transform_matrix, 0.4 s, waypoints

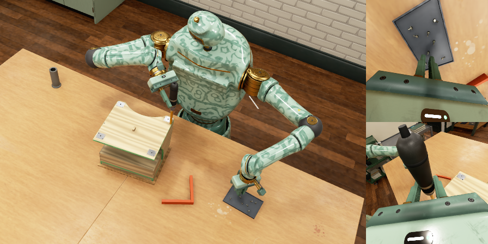R 458 5 331, 45 77 -45, 86 -50 1, 31. L 504 372 32, -2 -3 -100, 74 -67 0, 10. Camera 1436 442 1442, -61 -24 -75, -45 89 8
right matrix: 0.218 0.865 0.452 0.458 0.390 -0.502 0.772 0.005 0.895 0.008 -0.447 0.331; gripper: 0.031
left matrix: 0.668 0.744 -0.024 0.504 0.743 -0.669 -0.032 0.372 -0.039 0.004 -0.999 0.032; gripper: 0.010

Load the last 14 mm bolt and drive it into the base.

right matrix: 0.222 0.864 0.452 0.458 0.394 -0.503 0.769 0.006 0.892 0.007 -0.452 0.326; gripper: 0.022
left matrix: 0.670 0.742 -0.022 0.504 0.742 -0.670 -0.032 0.372 -0.039 0.005 -0.999 0.032
